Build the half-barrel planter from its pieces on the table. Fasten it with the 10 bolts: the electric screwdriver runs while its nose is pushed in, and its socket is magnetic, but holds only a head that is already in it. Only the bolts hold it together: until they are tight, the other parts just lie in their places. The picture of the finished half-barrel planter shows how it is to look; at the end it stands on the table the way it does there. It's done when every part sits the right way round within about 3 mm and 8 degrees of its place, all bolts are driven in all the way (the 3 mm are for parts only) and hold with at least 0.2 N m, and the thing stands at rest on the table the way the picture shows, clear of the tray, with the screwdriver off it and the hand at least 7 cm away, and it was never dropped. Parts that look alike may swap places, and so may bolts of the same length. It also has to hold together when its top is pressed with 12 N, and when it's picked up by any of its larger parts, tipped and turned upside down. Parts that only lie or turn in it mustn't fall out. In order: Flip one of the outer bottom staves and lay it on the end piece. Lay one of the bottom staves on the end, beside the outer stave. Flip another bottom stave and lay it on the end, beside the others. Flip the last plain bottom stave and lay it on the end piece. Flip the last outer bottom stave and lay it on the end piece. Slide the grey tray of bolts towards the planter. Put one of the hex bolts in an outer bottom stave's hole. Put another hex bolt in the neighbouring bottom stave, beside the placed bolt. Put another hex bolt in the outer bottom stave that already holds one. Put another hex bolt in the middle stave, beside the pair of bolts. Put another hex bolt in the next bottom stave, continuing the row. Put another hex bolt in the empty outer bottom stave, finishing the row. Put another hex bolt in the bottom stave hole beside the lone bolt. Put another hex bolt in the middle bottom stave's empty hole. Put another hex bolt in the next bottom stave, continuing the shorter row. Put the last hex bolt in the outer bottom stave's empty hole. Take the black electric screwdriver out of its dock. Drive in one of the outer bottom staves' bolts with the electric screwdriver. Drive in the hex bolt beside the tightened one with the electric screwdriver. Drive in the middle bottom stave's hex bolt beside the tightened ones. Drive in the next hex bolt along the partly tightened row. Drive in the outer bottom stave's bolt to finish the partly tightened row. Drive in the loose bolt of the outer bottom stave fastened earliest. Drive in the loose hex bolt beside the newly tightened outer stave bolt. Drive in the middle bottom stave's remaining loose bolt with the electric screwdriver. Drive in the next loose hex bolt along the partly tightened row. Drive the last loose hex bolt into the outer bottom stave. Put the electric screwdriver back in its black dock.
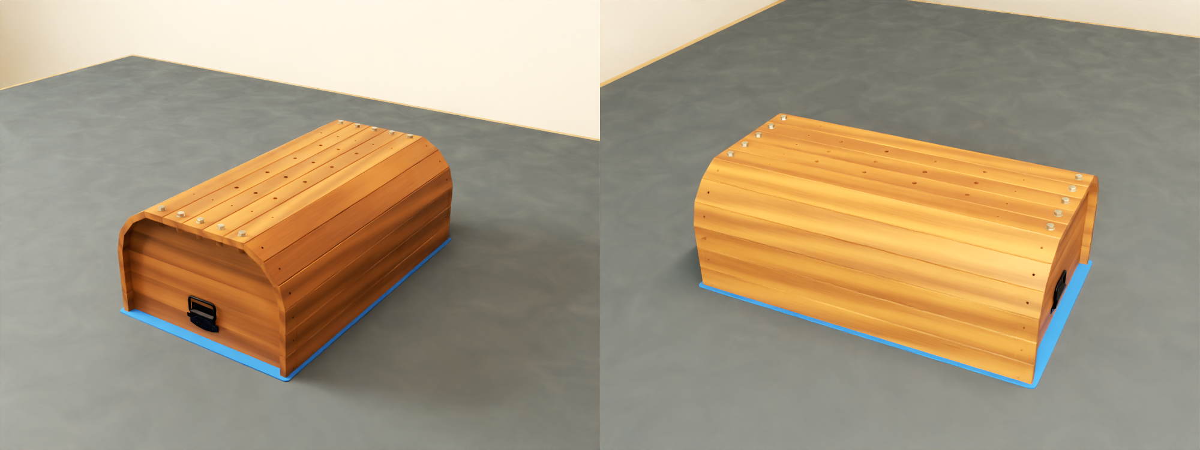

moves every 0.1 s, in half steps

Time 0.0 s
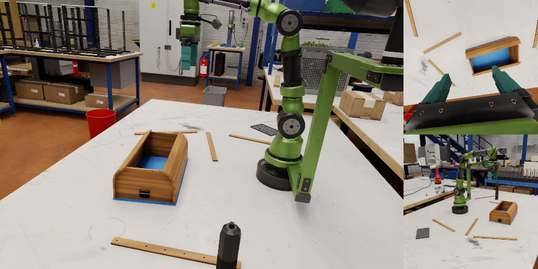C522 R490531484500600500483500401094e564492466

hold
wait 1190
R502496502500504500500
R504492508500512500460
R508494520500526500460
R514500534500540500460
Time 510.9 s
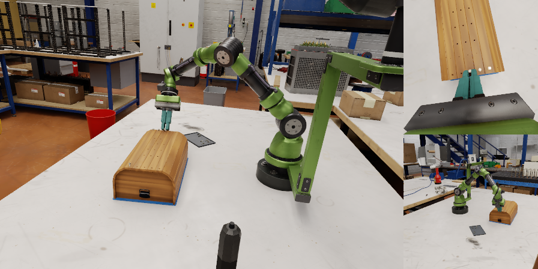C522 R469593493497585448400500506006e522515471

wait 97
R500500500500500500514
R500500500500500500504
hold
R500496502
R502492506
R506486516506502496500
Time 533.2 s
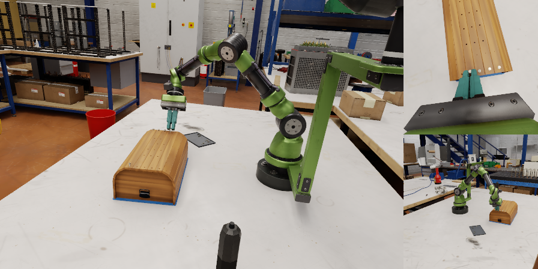C522 R475592492496583444400500507006e525512472

hold
hold
hold
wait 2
R500504500
R500502500
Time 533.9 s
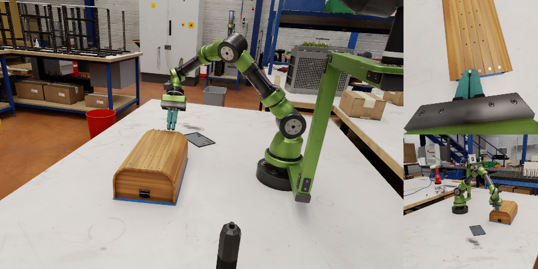C522 R475592492496583444400500507006e525512472

R500500500
R500498500
hold
hold
R500502500
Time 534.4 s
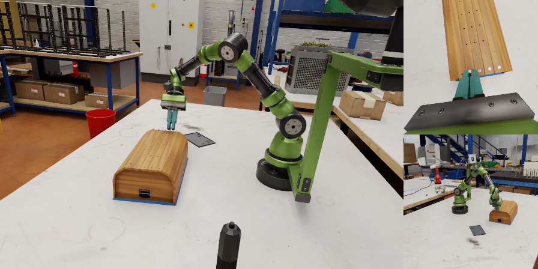C522 R475592492496583445400500507006e525512471

hold
R502504500
hold
R500506502
hold
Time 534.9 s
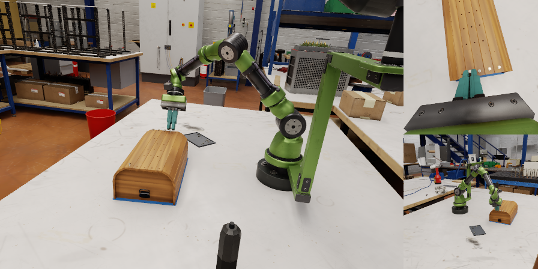C522 R475592492496583444400500507006e525512472

hold
hold
hold
hold
hold
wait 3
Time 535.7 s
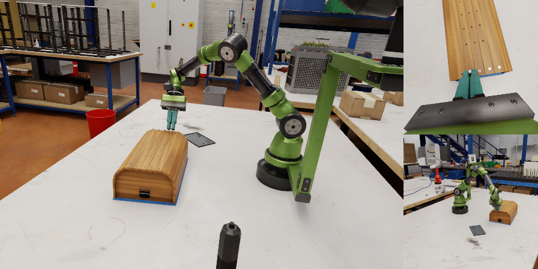C522 R475592492496583444400500507006e525512472

R500504502
R500502502
R500500502
R500498502
hold
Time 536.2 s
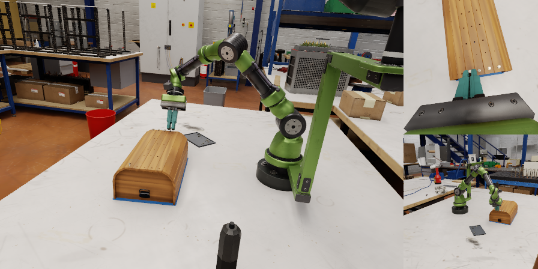C522 R475592492496583445400500507006e525512472

R500500498
R502502498
R502504500
hold
R500506500
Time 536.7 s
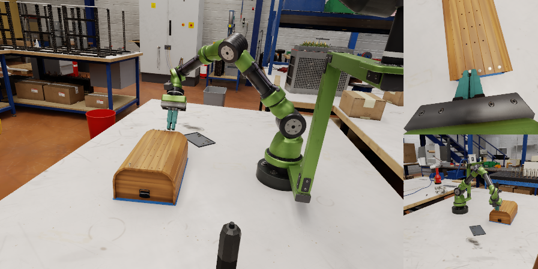C522 R475592492496583444400500507006e525512472

hold
hold
hold
hold
hold
hold
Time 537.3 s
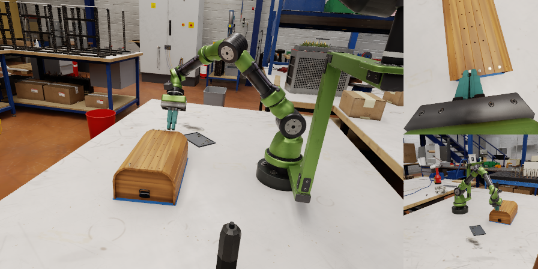C522 R475592492496583444400500507006e525512472

hold
hold
hold
hold
R500504502
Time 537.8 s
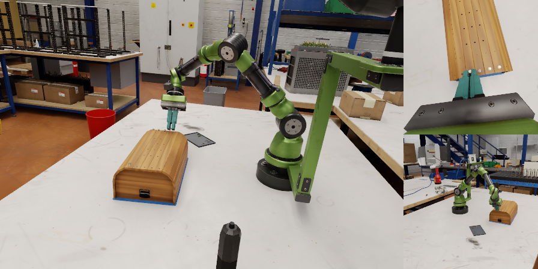C522 R475592492496583444400500507006e525512472

R500500502
hold
R500498500
hold
R500502500
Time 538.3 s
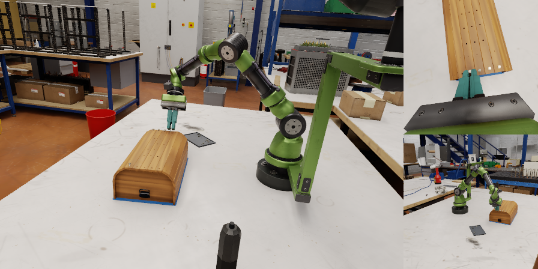C522 R475592492496583445400500507006e525512472

hold
R500504500
hold
R500506500
hold
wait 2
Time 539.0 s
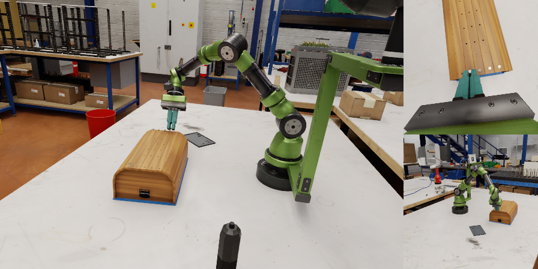C522 R475592492496583444400500507006e525512472

hold
hold
hold
hold
hold
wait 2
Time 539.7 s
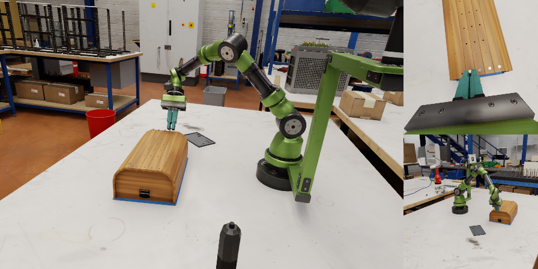C522 R475592492496583444400500507006e525512472

R500504500
R500502500
R500500498
hold
R502500500
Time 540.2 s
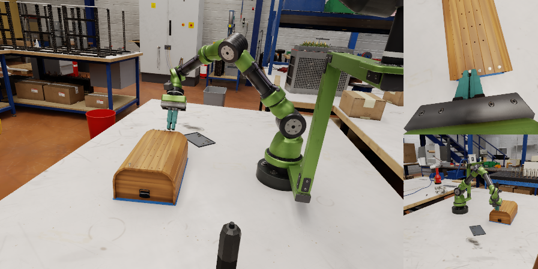C522 R475592492496583445400500507006e525512471

hold
R500502500
R500504500
R500506500
hold
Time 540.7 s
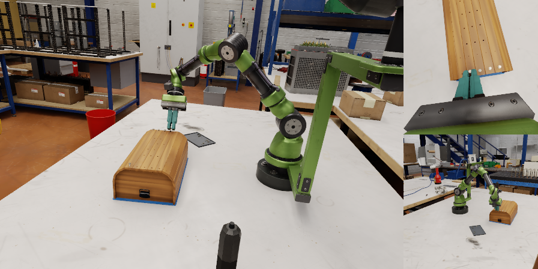C522 R475592492496583444400500507006e525512472

hold
R500508500
hold
hold
hold
hold
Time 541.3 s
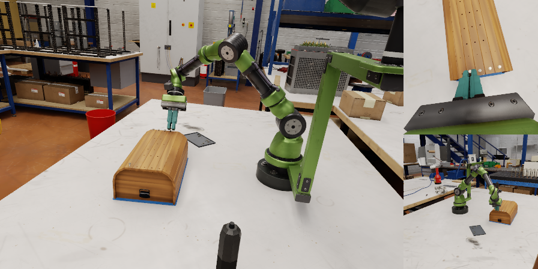C522 R475592492496583444400500507006e525512472

hold
hold
hold
R500504500
R500500500
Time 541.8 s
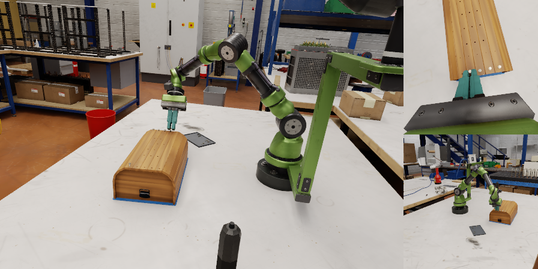C522 R475592492496583444400500507006e525512472

R500496504
R502490510
R500490512
R500494510
R500498508
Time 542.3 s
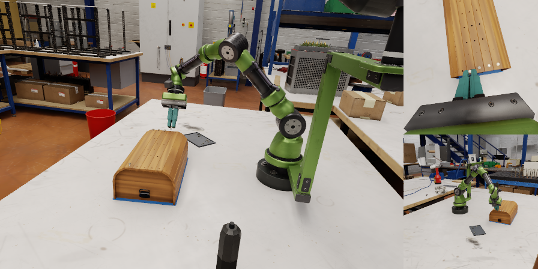C522 R475590494496583445400500507006e525512473

hold
hold
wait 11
R498504494
R498506488
R498506488
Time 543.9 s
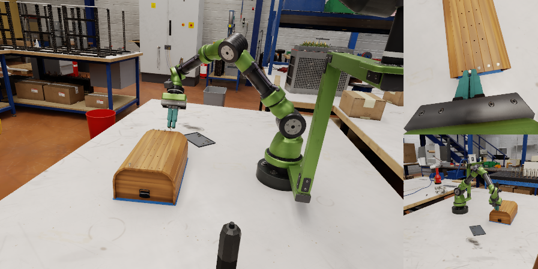C522 R475591494496583445400500507006e525512472

R498504492
R498504494
R498504498
R500504500
R500504500
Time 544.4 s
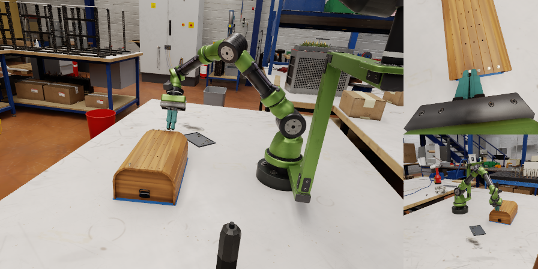C522 R474592492496583445400500507006e525512472

hold
R500504500
hold
R502502500
hold
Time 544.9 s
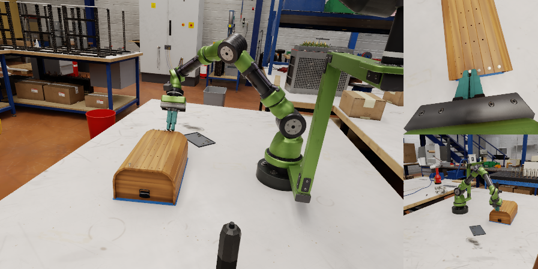C522 R475593492496583445400500507006e524512472

hold
hold
hold
hold
hold
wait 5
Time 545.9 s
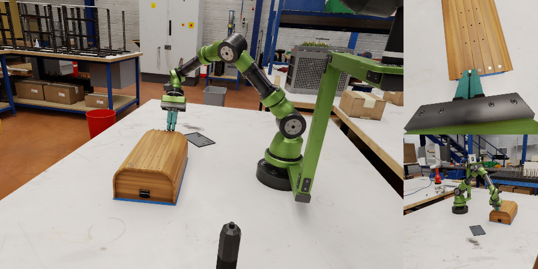C522 R475593492496583445400500507006e525512472

hold
hold
hold
hold
hold
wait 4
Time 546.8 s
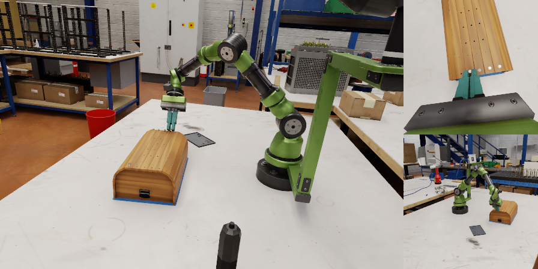C522 R475593492496583445400500507006e525512472

hold
hold
hold
hold
hold
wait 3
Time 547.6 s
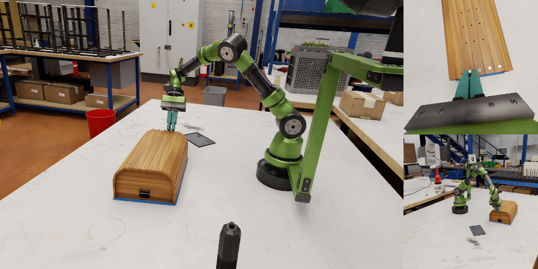C522 R475593492496583445400500507006e525512472

hold
hold
hold
hold
hold
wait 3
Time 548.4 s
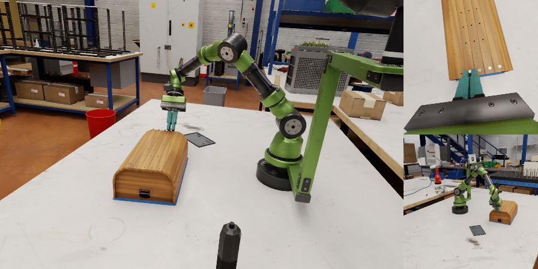C522 R475593492496583445400500507006e525512472

hold
hold
hold
hold
hold
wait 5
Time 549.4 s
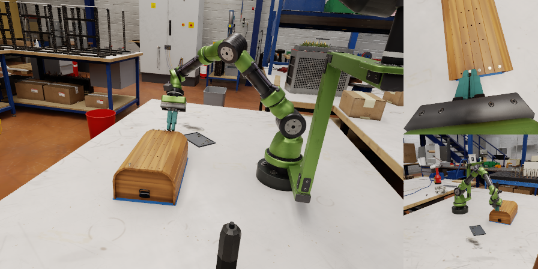C522 R475593492496583445400500507006e525512472

hold
hold
hold
hold
hold
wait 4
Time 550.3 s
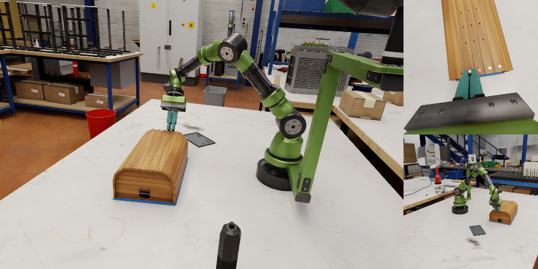C522 R475593492496583445400500507006e525512472

hold
hold
hold
hold
hold
hold
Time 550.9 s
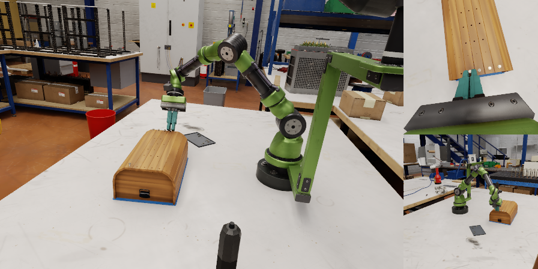C522 R475593492496583445400500507006e525512472

hold
hold
hold
hold
hold
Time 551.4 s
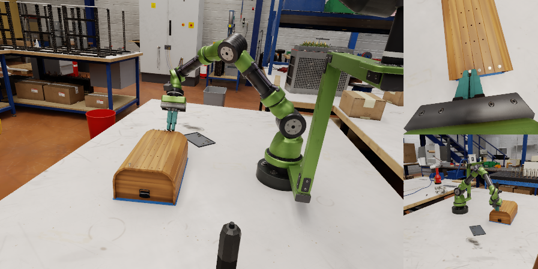C522 R475593492496583445400500507006e525512472

hold
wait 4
R498500500500500500514
R498500500500500500504
R500498500
R502496504
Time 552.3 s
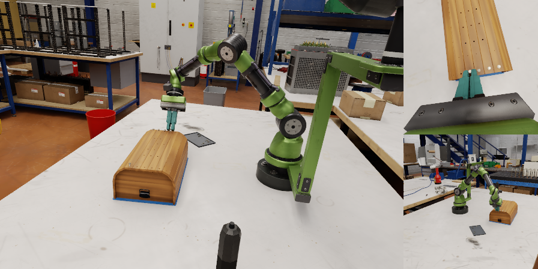C522 R474593492496583445400500507007e524512472

R502490510500496502500
R504482518500490508500
R508476524500482518500
R510476530502472530500
R512480532504462538500
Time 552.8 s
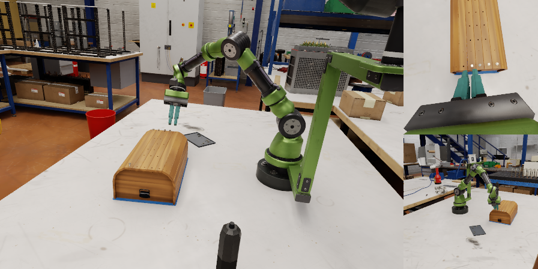C522 R476588498493583445401487493010e528510476

R516484536504456542504
R520490540506454544500
R526494542508454546500
R530498544510452548500e524490526
R532502546510452548503
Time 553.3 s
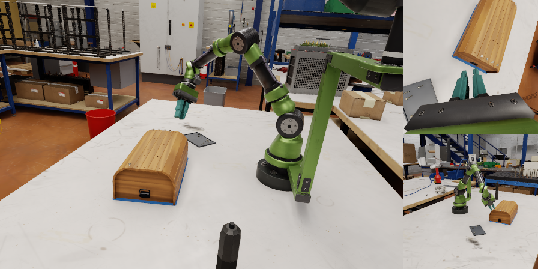C522 R482585509481581445427451452014e536506484

R534506548512454546497
R538508548514454546500
R540512546516454548500
R542516548516454548500
R542518546518456546500
